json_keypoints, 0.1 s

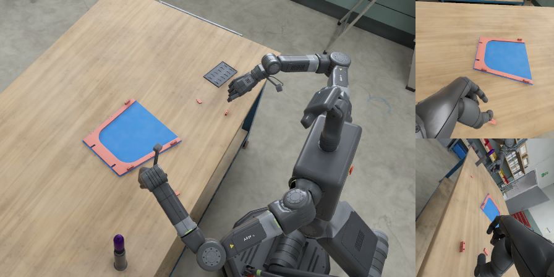R 474 -259 101, 35 4 -93, 35 92 17, 29, tips 16 16 107, 16 78 108, 6 44 74, -10 40 66, -21 39 60. L 550 260 140, -32 -59 -74, -89 -7 44, 9, tips 15 -29 125, 16 -63 125, 6 -43 74, -10 -40 66, -21 -39 60. Base. Camera 157 1080 1631, 17 -57 -80, -89 -43 12
{"right": {"points": [431.4, -264.0, 212.9, 465.3, -282.0, 96.6, 482.4, -236.6, 105.0], "thumb": [15.6, 16.2, 106.8], "index": [16.2, 77.5, 107.8], "middle": [6.5, 43.6, 74.2], "ring": [-9.8, 40.2, 65.8], "little": [-20.9, 38.7, 60.0]}, "left": {"points": [588.4, 331.3, 228.4, 537.5, 258.9, 146.1, 563.1, 261.0, 133.4], "thumb": [15.4, -29.5, 124.6], "index": [15.8, -63.1, 124.9], "middle": [5.8, -43.2, 73.9], "ring": [-9.7, -40.3, 66.0], "little": [-21.3, -38.8, 59.5]}, "base": [0.0, 0.0, 0.000]}

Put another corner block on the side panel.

{"right": {"points": [420.2, -258.0, 184.8, 474.2, -278.9, 76.9, 481.7, -230.4, 82.5], "thumb": [14.6, 16.4, 107.5], "index": [16.3, 77.6, 107.8], "middle": [6.5, 43.6, 74.3], "ring": [-9.9, 40.3, 65.7], "little": [-21.1, 39.1, 59.7]}, "left": {"points": [544.4, 361.3, 230.1, 495.8, 269.3, 168.7, 518.2, 273.0, 151.9], "thumb": [15.5, -29.7, 124.6], "index": [15.6, -63.6, 125.0], "middle": [5.7, -43.1, 73.8], "ring": [-9.7, -39.6, 65.4], "little": [-21.2, -38.8, 59.6]}, "base": [0.0, -0.2, 0.000]}
